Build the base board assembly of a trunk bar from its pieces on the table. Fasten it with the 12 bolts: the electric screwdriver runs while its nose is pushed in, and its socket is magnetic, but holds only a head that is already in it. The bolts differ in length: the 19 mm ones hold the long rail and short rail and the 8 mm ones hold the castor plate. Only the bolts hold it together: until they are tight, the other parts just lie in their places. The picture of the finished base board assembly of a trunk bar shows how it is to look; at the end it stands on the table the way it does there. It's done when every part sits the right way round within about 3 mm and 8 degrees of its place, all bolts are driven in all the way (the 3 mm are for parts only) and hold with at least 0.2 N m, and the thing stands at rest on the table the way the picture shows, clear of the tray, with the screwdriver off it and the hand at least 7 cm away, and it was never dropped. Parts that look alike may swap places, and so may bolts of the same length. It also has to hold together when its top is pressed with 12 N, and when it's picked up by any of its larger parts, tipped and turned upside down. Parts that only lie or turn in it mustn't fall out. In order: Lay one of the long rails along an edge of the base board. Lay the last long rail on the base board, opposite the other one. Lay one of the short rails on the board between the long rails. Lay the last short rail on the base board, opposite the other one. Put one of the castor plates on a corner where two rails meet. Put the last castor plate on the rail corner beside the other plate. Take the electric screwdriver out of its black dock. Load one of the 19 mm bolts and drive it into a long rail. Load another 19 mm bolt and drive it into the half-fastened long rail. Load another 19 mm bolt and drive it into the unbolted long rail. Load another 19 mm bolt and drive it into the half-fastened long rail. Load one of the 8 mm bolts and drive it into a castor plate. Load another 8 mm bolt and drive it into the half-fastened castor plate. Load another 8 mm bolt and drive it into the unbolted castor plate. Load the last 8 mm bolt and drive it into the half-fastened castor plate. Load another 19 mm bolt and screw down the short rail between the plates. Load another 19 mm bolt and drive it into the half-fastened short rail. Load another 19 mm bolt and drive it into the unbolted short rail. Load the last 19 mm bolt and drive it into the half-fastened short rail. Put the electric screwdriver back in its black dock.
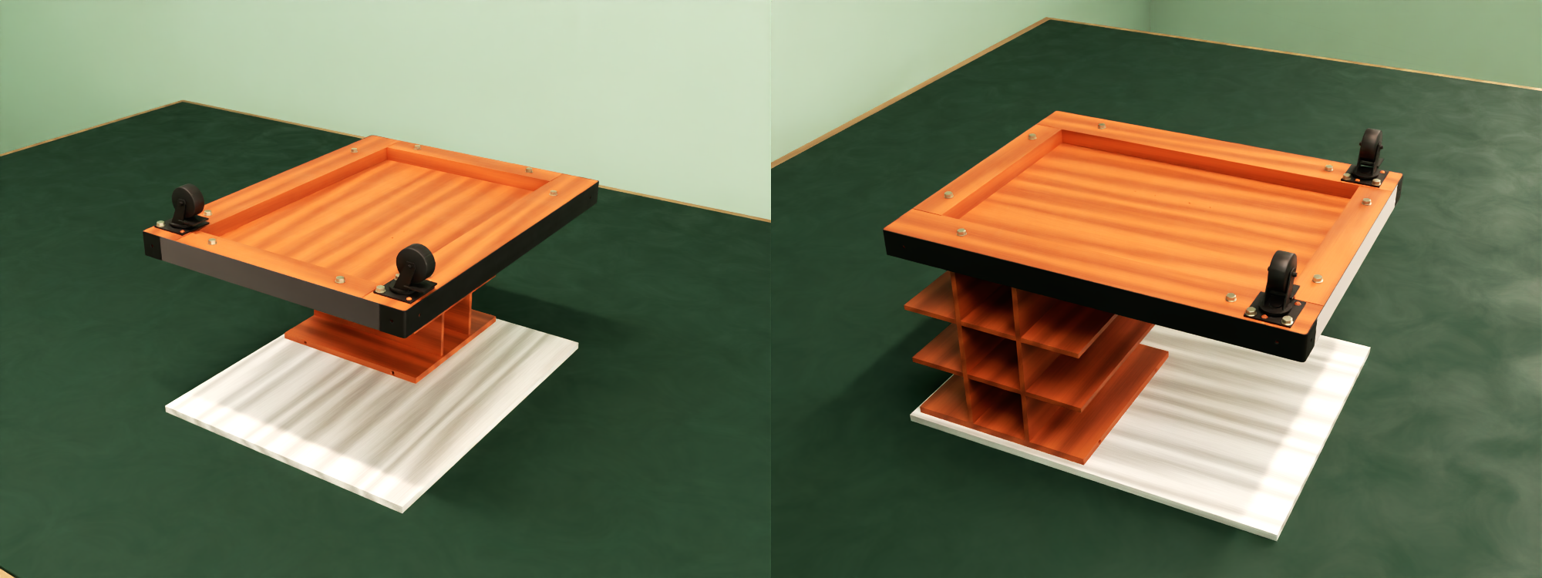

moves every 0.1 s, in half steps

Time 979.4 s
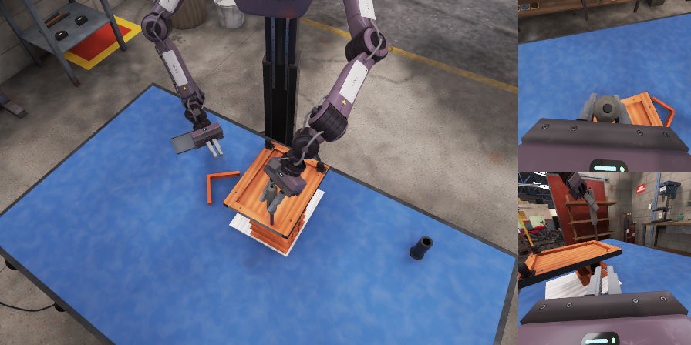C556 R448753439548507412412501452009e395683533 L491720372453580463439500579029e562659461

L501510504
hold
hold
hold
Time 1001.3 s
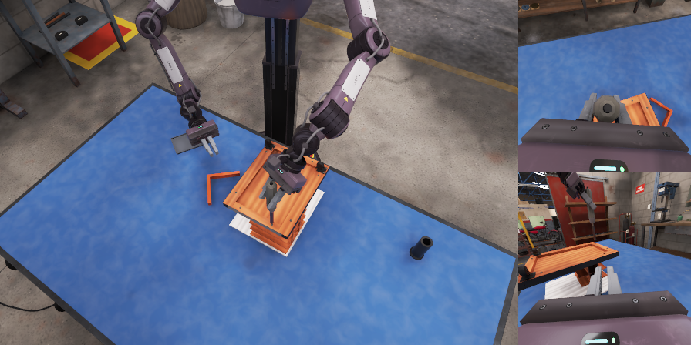C556 R443749440547507412412501452009e390679534 L491714371453581464439500579029e563657461

R452458519 L533444516500496500500
R451458517 L563470525502492501500
R450456512 L587492530502490501500
R450456512 L599504532500490500500
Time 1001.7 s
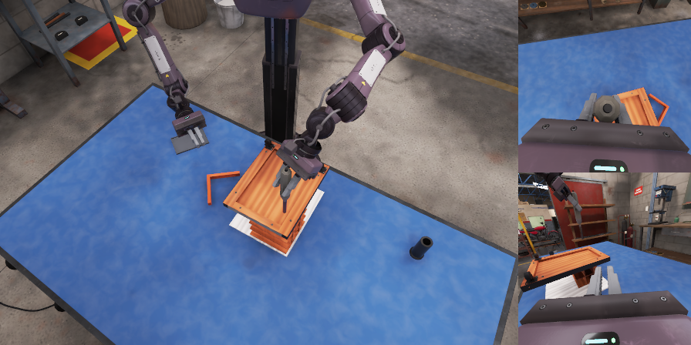C556 R432740444547508412412501453009e382670539 L503707376455581462435500576029e576658464

R450454514 L598508534500490500500
R448456514 L596510535500490500500
R447456511 L594512535500488500500
R445456510 L594516535500488500500
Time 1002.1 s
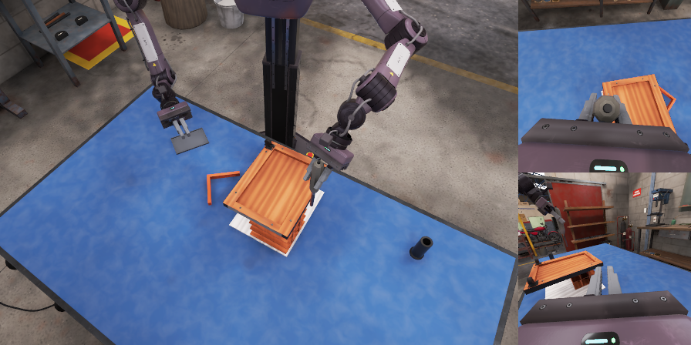C556 R420731446547508412412501452009e375661545 L524709382459581458429500570029e593660474

R447456511 L594520535502490501500e561490548
R450458514 L595524533502490501500
R455460511 L593526532500490500500
R462468509 L591530532500490500500
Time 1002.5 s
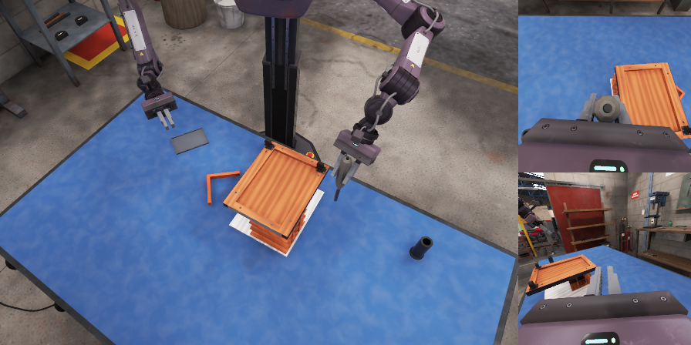C556 R410723448547507412412501453009e372652551 L542714388462581456424499565029e607658486

R470476508 L591532532500490500500
R481484507 L590534533498488499500
R491490503 L586532532498490499500
L579530528500492500500
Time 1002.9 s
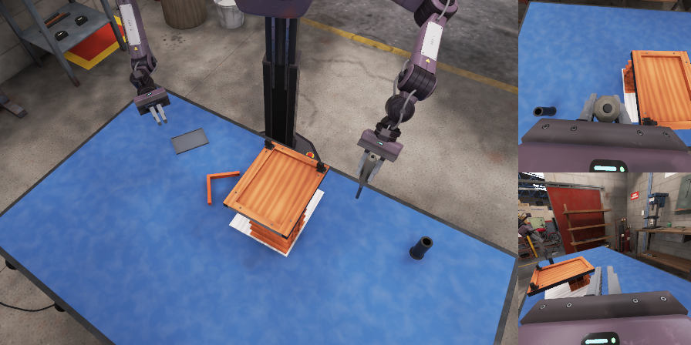C556 R405718449548507412412501452009e371649553 L564723396466581452419500558029e617652497

L565526522500492500500
L543518517500494500500
L524508511
L508500507
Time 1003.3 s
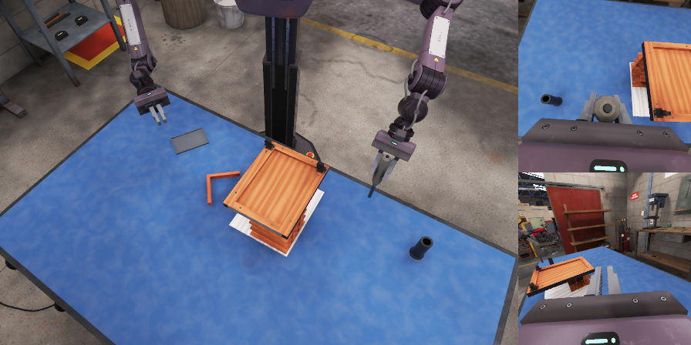C556 R405718449548507412412501452009e371649553 L575727399467581451416499555029e620649502

hold
hold
hold
hold
B500501500
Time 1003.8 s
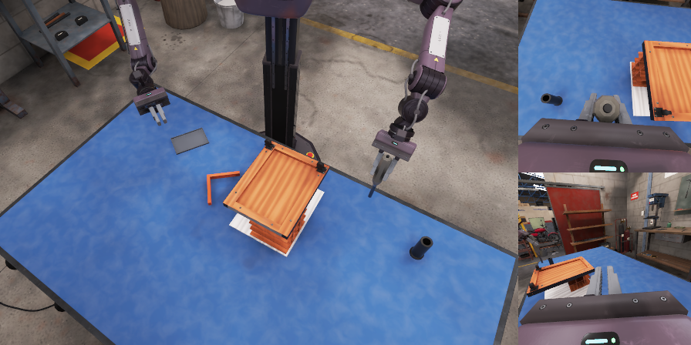C556 R404718449548507412412501452009e371649553 L575727399467581451416499555029e620649502

B503507500
B507518500
B511531500
R512498495499500502500 B515541500
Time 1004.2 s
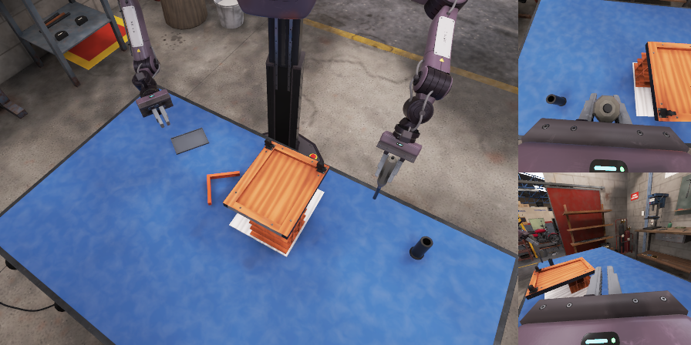C556 R409718446548507412412501452009e377649549 L580726396468581451416500555029e626649497

R514496496 B518549500
B520554500
B520555500
B519553500
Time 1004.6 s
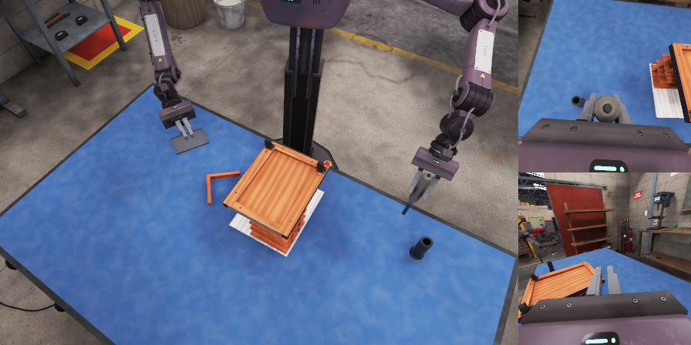C556 R432718431548507412412500452009e398649535 L602728381467581451416499555029e647649484

B518548500
B516541500
B512532500
B507521500
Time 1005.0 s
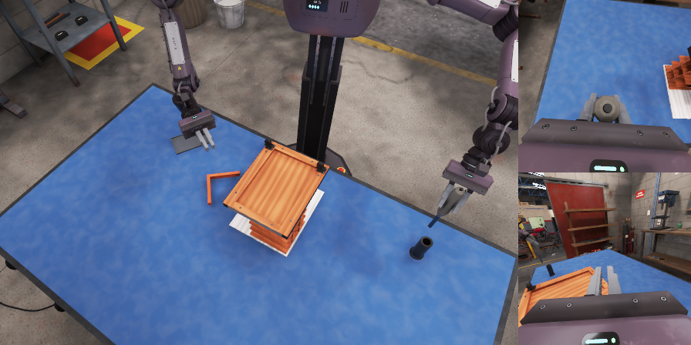C556 R449718420547507412412500452009e414649525 L619728370467581451416499555029e664649474

B503509500
hold
hold
hold
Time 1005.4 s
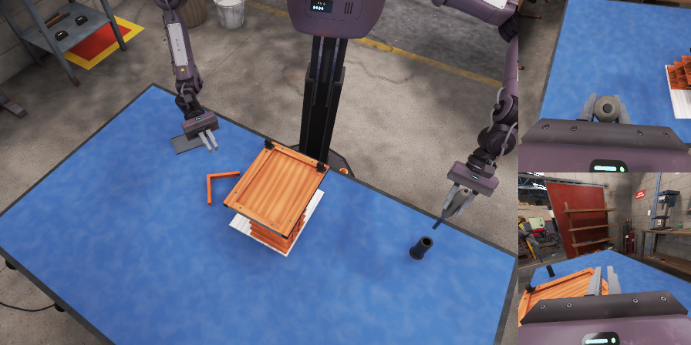C556 R449718420547507412412500452009e416649523 L620727370468581451416500555029e666648472

hold
hold
hold
hold
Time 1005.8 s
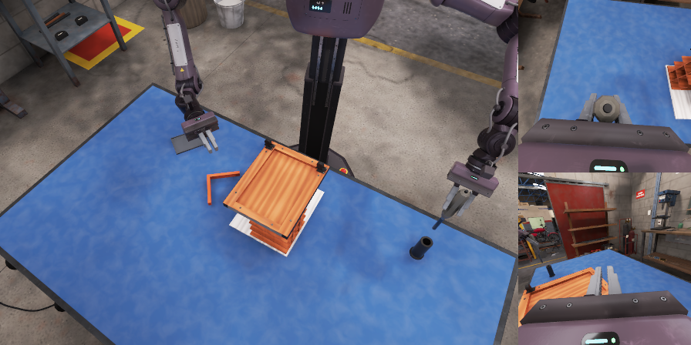C556 R450718419548507412412500452009e416649523 L621728369467581451416499555029e665649472

hold
hold
hold
hold
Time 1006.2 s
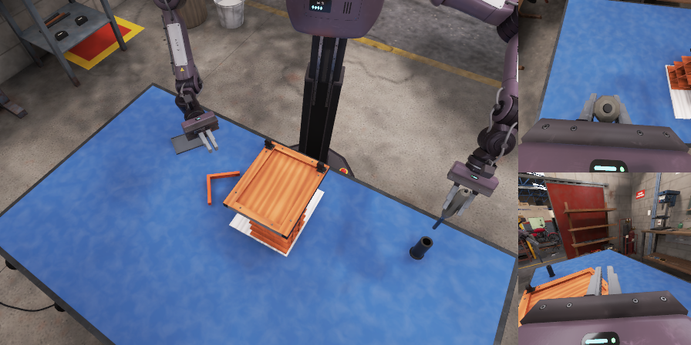C556 R450718420547507412412500452009e416649523 L620727370467581451416500555029e666649472

hold
hold
hold
hold
hold
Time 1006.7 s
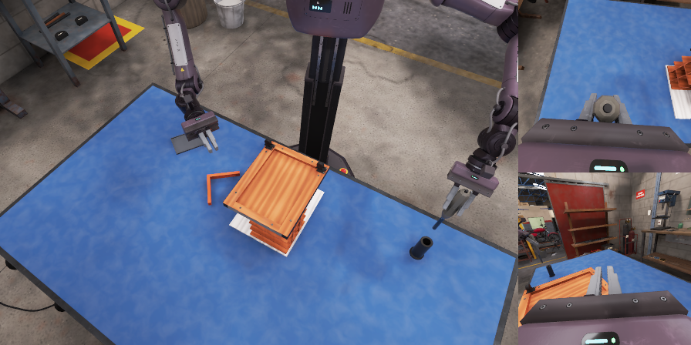C556 R450718420547507412412500452009e416649523 L620727369467581451416499555029e666649472

R499498502
hold
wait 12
L498500499
L493504494
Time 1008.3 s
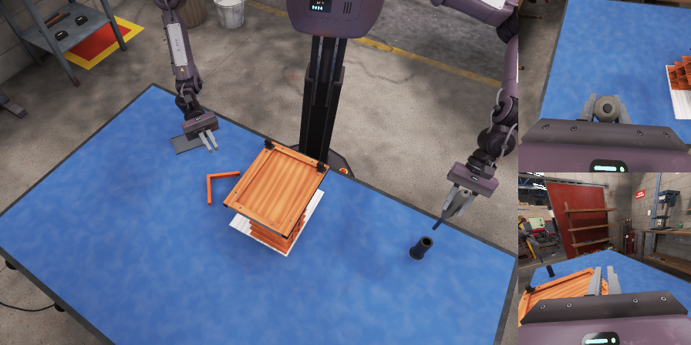C556 R450718419547507412412500452009e416649523 L620728369467581451416499555029e665649472

L489510486
L486516477
L486520477498498499500
L490522484
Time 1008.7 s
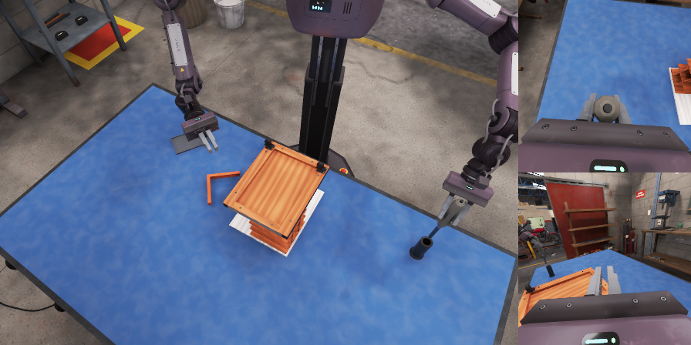C556 R450718419547507412412500452009e416649523 L617733364468581450416500554029e662655468

L494522492
L498524499
L501526504
L501526504
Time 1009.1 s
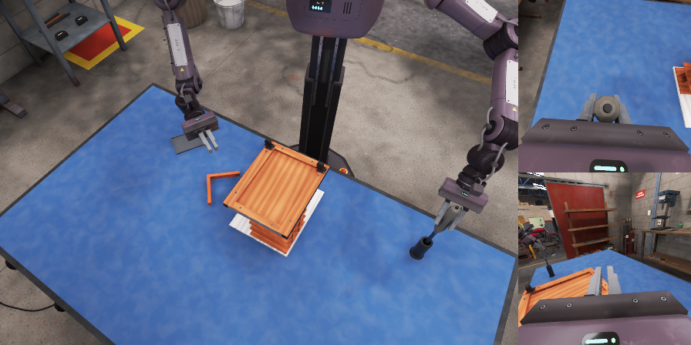C556 R450718419547507412412500452009e416649523 L617739363468581450416500554029e659659467

L501534504
L499544502
L501552504
L501556504
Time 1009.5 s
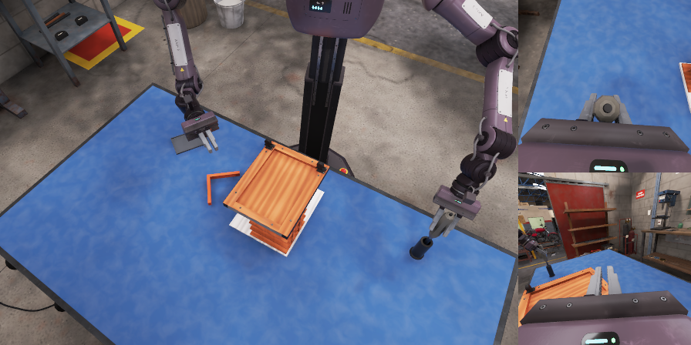C556 R450718419547507412412500452009e416649523 L617750363468581450416500554029e656663466

L501554504
L499546504
L499532504
L501518502
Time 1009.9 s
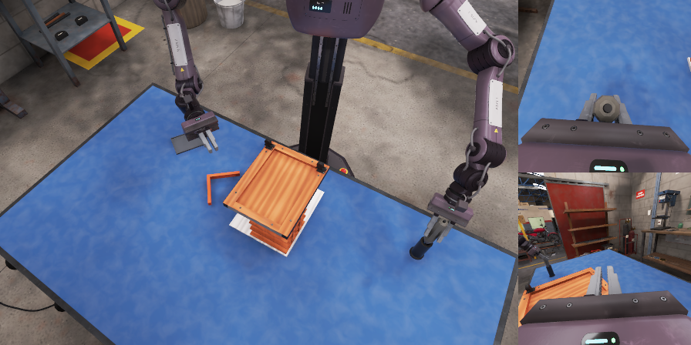C556 R450718419547507412412500452009e416649523 L617760363468580450416500554029e652669464

L501510502
L501506502
L499504504
hold
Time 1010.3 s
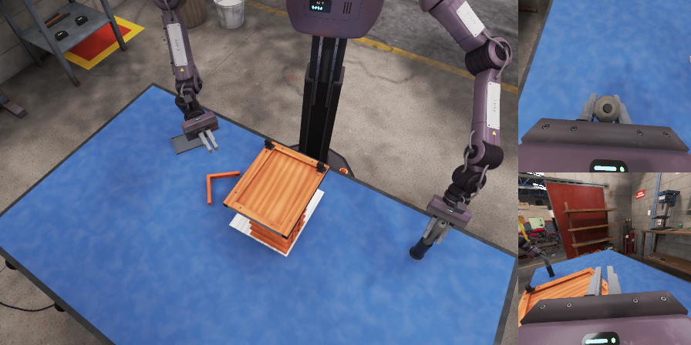C556 R450718419547507412412500452009e416649523 L617762363468580450416500554029e650670464

L501498504
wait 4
L501496504500500500531
L501498504
hold
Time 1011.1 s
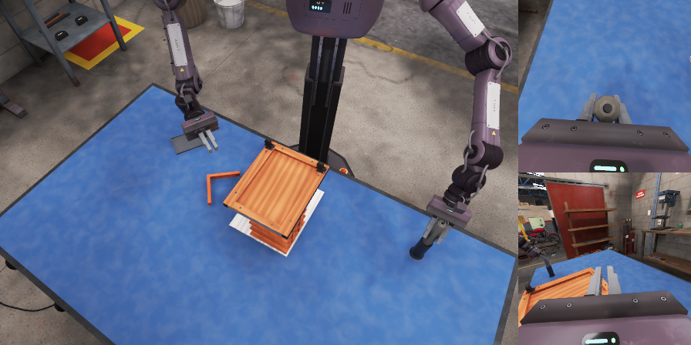C556 R450718419547507412412500452009e416649523 L617762363468580450416500554029e650670464

hold
hold
hold
hold
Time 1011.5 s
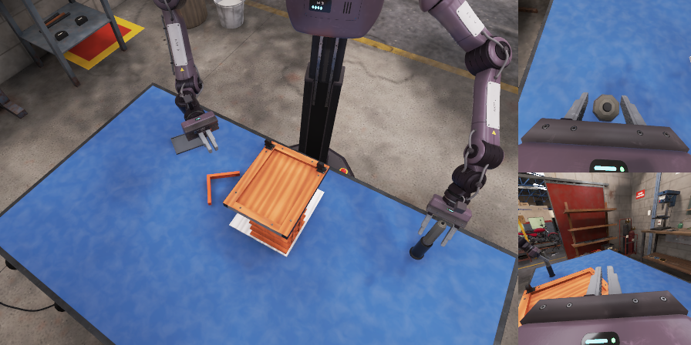C556 R450718420548507412412500452009e416649523 L617762363468580450416500554060e650670464

hold
hold
L501494504
L505486510
L513470519
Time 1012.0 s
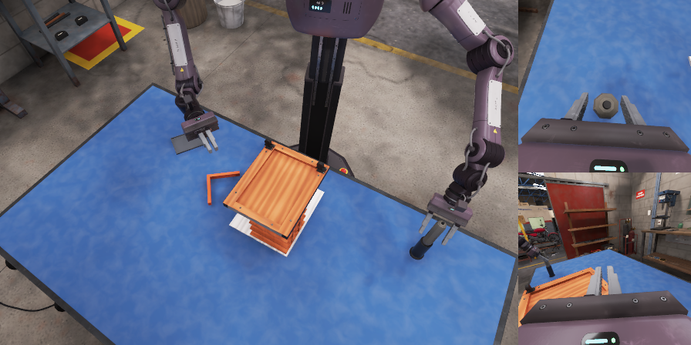C556 R450718419548507412412500452009e416649523 L618760364468580450416500554060e651669465

L519456529
L523446534
L524444539
L520440531
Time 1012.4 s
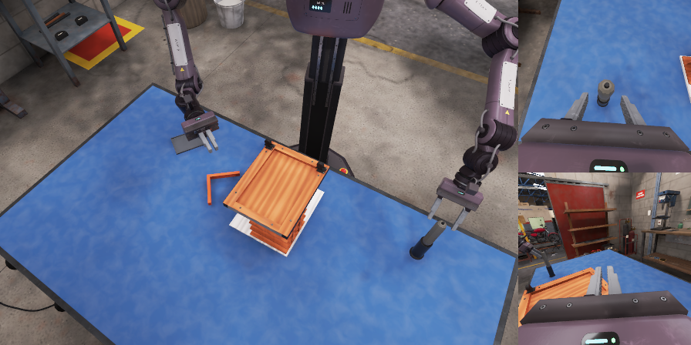C556 R450718420548507412412500452009e416649523 L623748371468580450416500554060e661660471

L514440523
L506450514
L502464507
L501480502
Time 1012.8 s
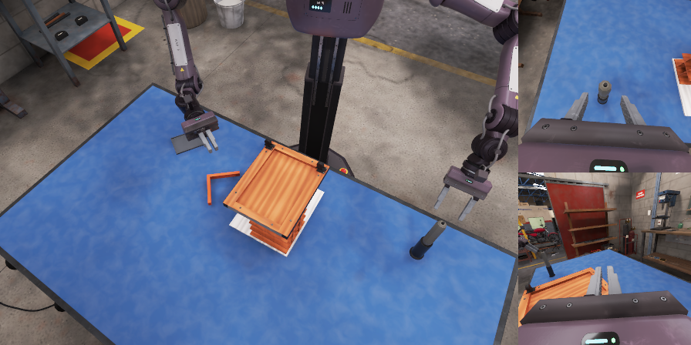C556 R450718419547507412412500452009e416649523 L624739373468580450416500554060e666652475

hold
hold
hold
L499498504
hold
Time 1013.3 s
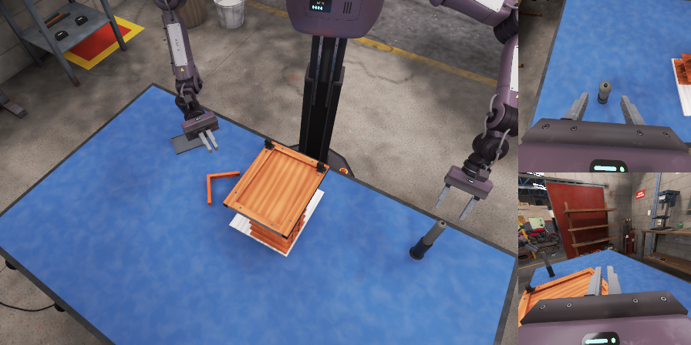C556 R450718419547507412412500452009e416649523 L624738373468580450416500554060e666651475

hold
hold
hold
hold
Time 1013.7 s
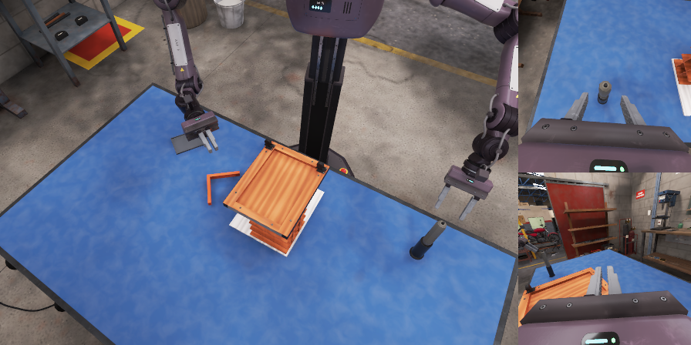C556 R450718419547507412412500452009e416649523 L624738373468580450416500554060e666651475

hold
hold
hold
hold
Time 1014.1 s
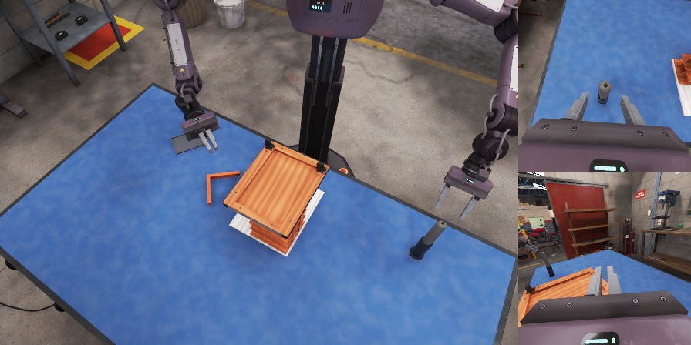C556 R450718419547507412412500452009e416649523 L624738373468580450416500554060e666651475

done
